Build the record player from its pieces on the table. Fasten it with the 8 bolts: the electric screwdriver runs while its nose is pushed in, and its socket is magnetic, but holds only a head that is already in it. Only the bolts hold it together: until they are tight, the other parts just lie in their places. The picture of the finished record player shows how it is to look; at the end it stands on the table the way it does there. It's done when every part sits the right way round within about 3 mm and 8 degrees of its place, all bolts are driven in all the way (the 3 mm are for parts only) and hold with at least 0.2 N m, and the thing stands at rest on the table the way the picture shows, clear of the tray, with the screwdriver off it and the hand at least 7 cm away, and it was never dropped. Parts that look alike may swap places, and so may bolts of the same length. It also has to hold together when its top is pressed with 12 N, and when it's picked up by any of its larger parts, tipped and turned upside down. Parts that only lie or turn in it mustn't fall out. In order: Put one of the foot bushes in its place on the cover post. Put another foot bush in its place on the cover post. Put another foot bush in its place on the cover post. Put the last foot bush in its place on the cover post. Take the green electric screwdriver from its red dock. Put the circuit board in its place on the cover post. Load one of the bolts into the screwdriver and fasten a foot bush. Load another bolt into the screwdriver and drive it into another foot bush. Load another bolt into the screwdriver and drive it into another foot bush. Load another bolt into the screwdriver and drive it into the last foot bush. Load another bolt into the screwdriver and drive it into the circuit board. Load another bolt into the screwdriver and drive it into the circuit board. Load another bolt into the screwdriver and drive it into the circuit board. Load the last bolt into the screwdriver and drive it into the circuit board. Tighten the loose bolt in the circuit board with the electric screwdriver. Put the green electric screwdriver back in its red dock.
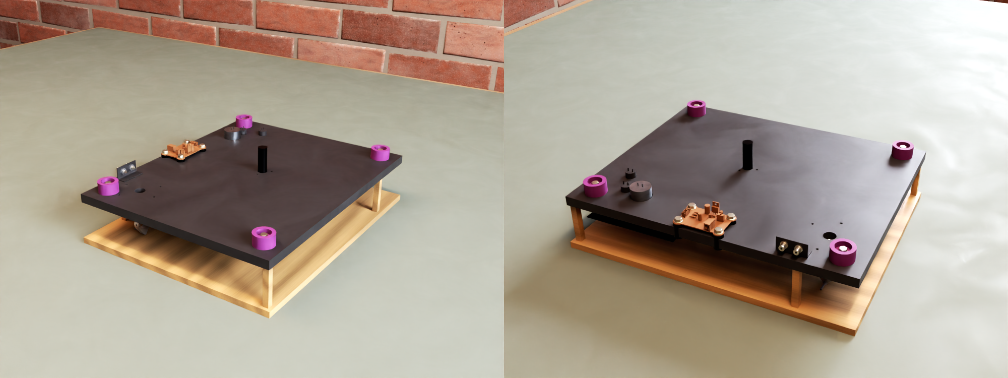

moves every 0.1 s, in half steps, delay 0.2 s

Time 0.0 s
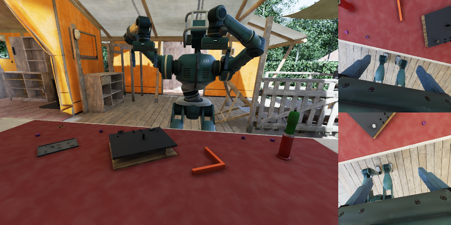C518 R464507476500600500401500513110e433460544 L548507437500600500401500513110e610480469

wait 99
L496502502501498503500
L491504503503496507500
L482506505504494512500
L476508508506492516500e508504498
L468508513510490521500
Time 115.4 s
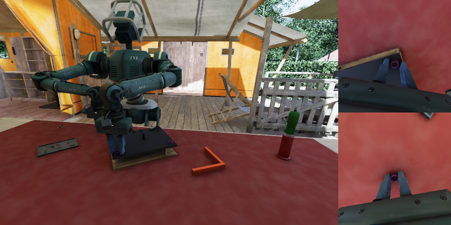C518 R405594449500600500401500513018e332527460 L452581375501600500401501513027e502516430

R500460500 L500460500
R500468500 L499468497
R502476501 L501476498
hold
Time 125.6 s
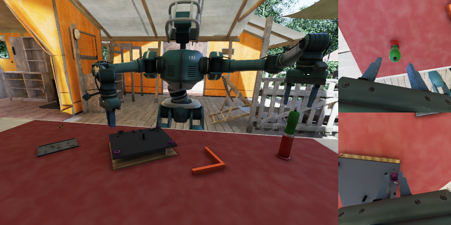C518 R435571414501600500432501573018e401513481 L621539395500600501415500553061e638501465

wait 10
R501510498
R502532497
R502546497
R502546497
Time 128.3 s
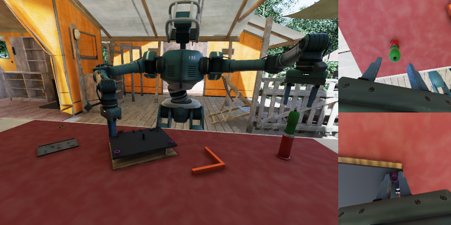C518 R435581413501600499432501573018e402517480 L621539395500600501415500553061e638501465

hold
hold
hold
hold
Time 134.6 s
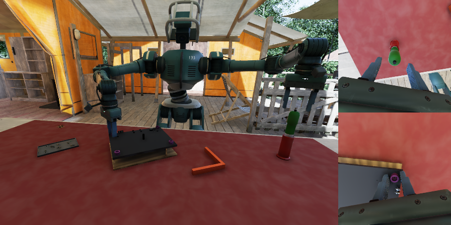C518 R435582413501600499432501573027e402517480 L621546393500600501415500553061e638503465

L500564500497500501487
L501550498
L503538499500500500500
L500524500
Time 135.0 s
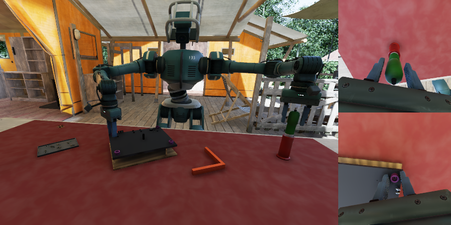C518 R435582413501600499432501573027e402517480 L621559393500600500415500553048e638508466

L500512500
hold
hold
hold
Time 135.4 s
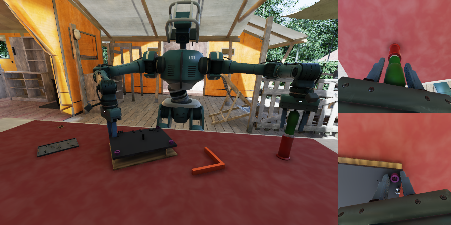C518 R435582413501600499432501573027e402517480 L621562393500600501415500553048e638509466

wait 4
L500502500
L500504500
L500506500
hold
L500504500
L498504499
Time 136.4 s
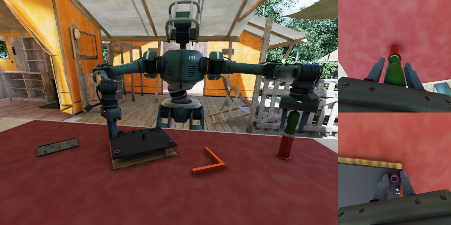C518 R435582413501600499432501573027e402517480 L621563393500600501415500553048e638509466

L498504499
L500500500
hold
hold
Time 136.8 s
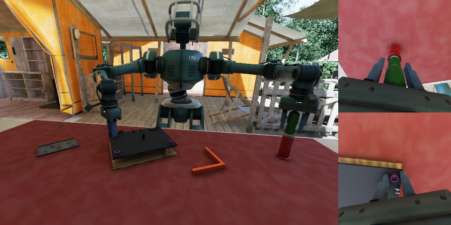C518 R435582413501600499432501573027e402517480 L620563393500600501415500553048e638509466

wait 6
L500500500500500500460
L500500500500500500460
L500500500500500500460
L500500500500500500465
hold
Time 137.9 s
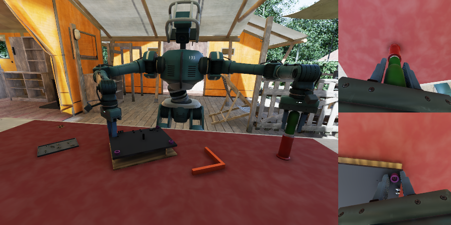C518 R435582413501600499432501573027e402517480 L621563393500600501415500553034e638509466

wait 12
R499490502 L500492500
R496464502500502500500 L501468498
R483446511500506500503 L501440498
R453456529500518500500 L498414499
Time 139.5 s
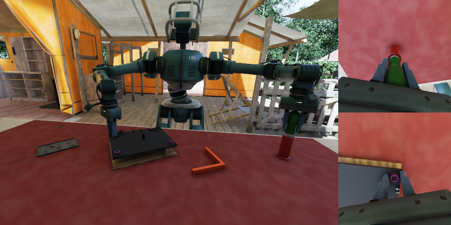C518 R435579413501600499432501573027e402516481 L621561393500600501415500553034e638509466

R424476544500528500506 L498402499
R407494547500534500500 L497400501
R406504546500534500504 L497408501
R405510548500536500500 L498416499
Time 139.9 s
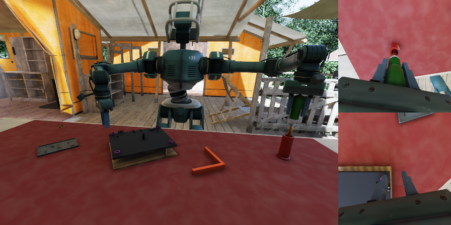C518 R421573421501600499446501584034e395513491 L621543393500600501415500553034e637503464

R405508551500536500503 L498428499
R407508552500534500500 L499450502
R405508551500534500500e481484559 L501468503e497482501
R405508551500534500500
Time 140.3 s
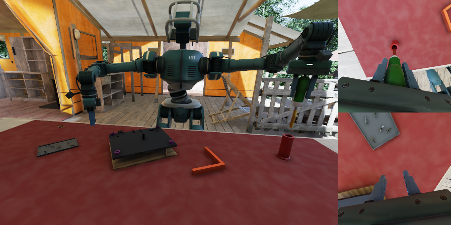C518 R401574431501600499469502595041e389512506 L620528393500600501415500553034e635498462

R402508551500536500503
R405508551503536499500
R406508549502534501500
R408508550500534500500
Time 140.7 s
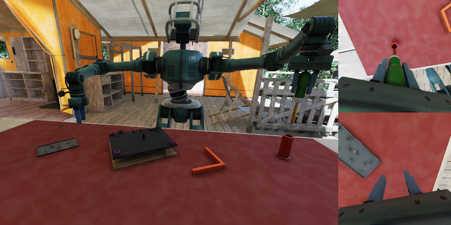C518 R381576442501600499494501600044e387510516 L620527393500600501415500553034e635497462

R406508553500536500500
R406506553500536500500
R408506550499534502500
R406508549499534502500
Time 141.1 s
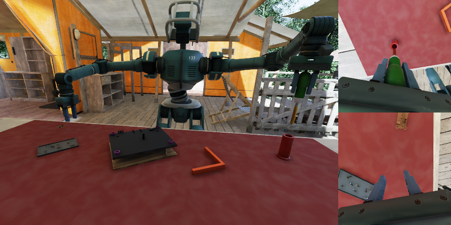C518 R362578452501600499519501598044e386509523 L620527393500600501415500553034e635497462

R412514548500532500500
R426526540502528501500
R447532530502520501500
R472532518500510500500
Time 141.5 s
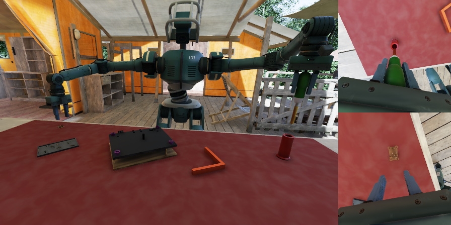C518 R344581462500600499541501591044e386509523 L620527393500600501415500553034e635497462

R490524508499504502500
hold
R500504500
hold
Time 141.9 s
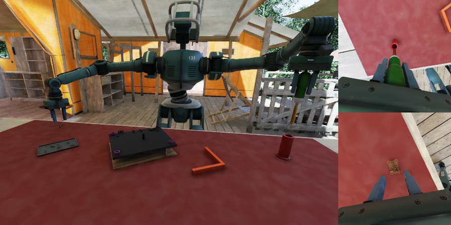C518 R341586464500600499546501589044e386511521 L620527393500600501415500553034e635497462

hold
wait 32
R497502501500500500497
R492518505
R488536507500502500497
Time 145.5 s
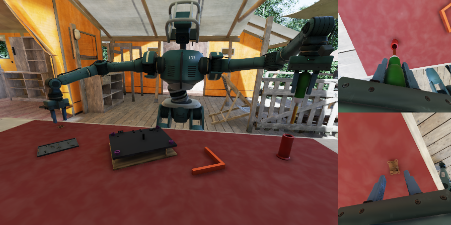C518 R340586464500600499546501589041e386511521 L620527393500600501415500553034e635497462

R488542507
R493532503
R498518503
hold
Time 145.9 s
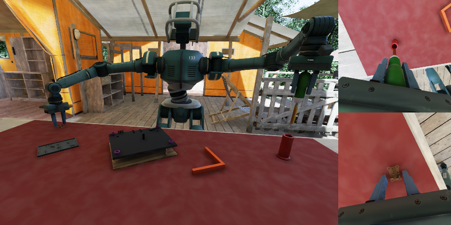C518 R338593466500600499547501588038e387514518 L620527393500600501415500553034e635497462

R500500500
hold
hold
hold
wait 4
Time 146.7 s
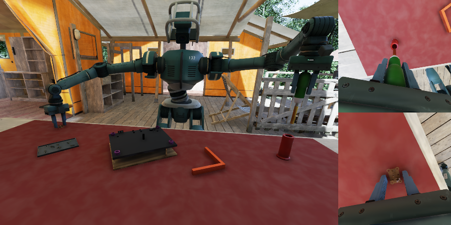C518 R338594466500600499547501589038e387514518 L620527393500600501415500553034e635497462

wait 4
R500502500
R501504498
R501506498
R500506500
R500506500
R500506500
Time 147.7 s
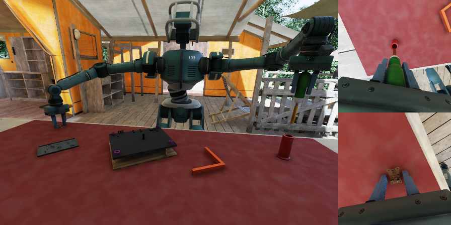C518 R339595465500600499547501589038e387515518 L620527393500600501415500553034e635497462

R500500500
hold
hold
hold
hold
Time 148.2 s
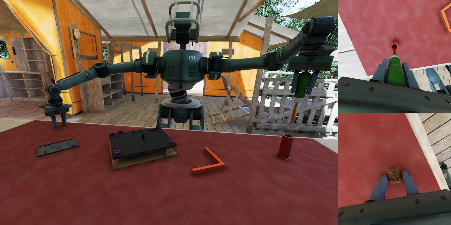C518 R339595465500600499547501589038e387515518 L620527393500600501415500553034e635497462

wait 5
R500502500
R500502500500500500484
hold
hold
hold
hold
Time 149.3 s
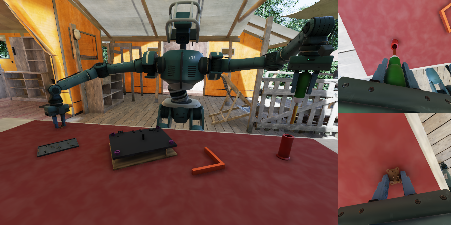C518 R339595465499600499547501588025e387515518 L620527393500600501415500553034e635497462

R498502499500500500495
hold
hold
hold
hold
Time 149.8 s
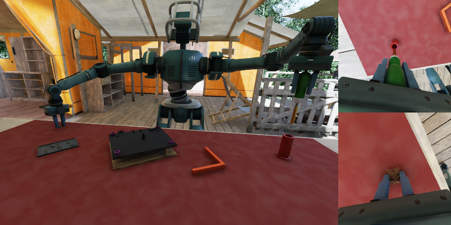C518 R338595465500600499547501588025e387515518 L620527393500600501415500553034e635497462

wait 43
R501498498
R502474497500498500500
R508450495500490500500
R533444490500466500500
R561456480501440498500
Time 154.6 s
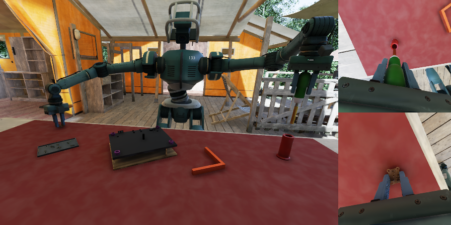C518 R339590465499600499544501590024e386513520 L620527393500600501415500553034e635497462

R577472473501426498500
R581484471500422500500
R583490475500420500500
R585494476501420498500
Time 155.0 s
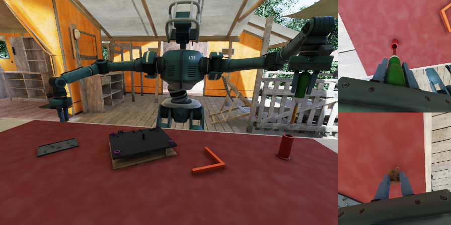C518 R353583460499600499497501600024e386509525 L620527393500600501415500553034e635497462

R585492476501420498500
R586490474501420498500
R587490473501420498500
R585492472500420500500
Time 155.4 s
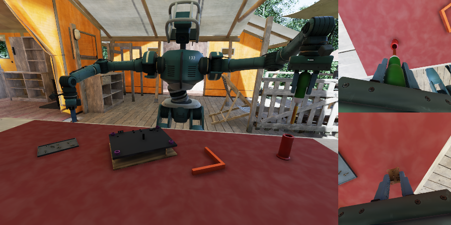C518 R371581454500600500442500581024e386508526 L620527393500600501415500553034e635497462

R584490469500420500500
R582490470501422498500
R581492471501422498500
R580492473500420500500e503504469
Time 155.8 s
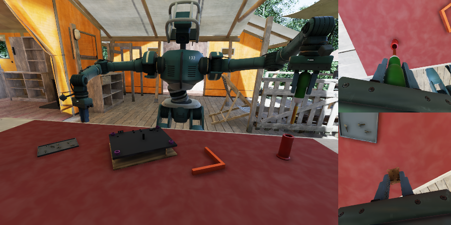C518 R389579448500600500407500536024e386510522 L620527393500600501415500553034e635497462

R581492474500420500500
R581492474500422500500
R583490475501420498500
R583486475501420498500
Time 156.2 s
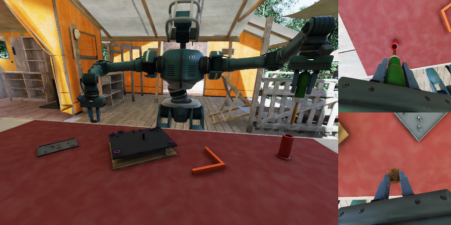C518 R406577443500600500402500479024e387512515 L620527393500600501415500553034e635496462

R584488473500420500500e512506448
R585492472498420499500
R581490471500422500500
R582490472500420500500
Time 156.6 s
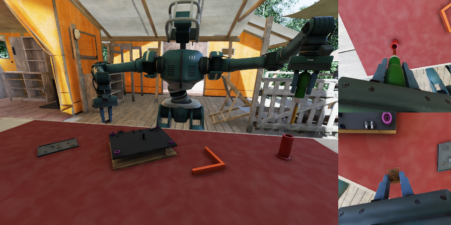C518 R424575437500600500430500428024e390514504 L620527393500600501415500553034e635497462

R582490472500420500500
R581490474500420500500
R580490473500420500500e533500438
R578490475501422498500
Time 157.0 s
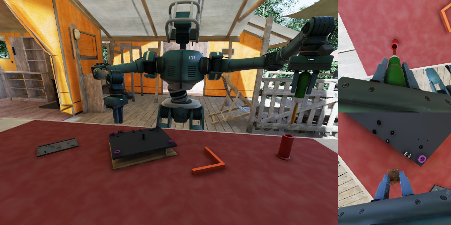C518 R441573431500600500481500402024e395516491 L620527393500600501415500553034e635497462

R576490475501428498500
R565494480498438499500
R544508488498458499500
R520520494498480499500
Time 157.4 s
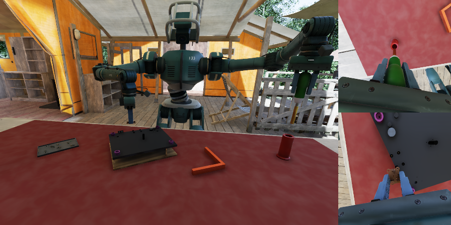C518 R457571426500600500533500405024e403516479 L620527393500600501415500553034e635497462

R507518500
R502506501500500500500
hold
hold
